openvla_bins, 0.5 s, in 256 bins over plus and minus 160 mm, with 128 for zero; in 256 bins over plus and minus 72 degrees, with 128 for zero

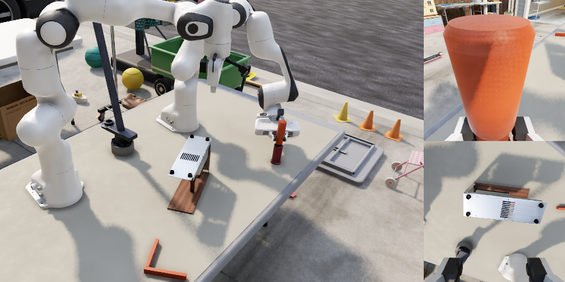R 10 -195 1376, -6 85 53, -11 52 -85, 60. L 291 -11 1734, 4 67 -74, -100 -2 -7, 32. Camera 1012, 6 -85 -53

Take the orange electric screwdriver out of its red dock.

128 128 128 128 128 128 193 129 113 119 128 128 128 1
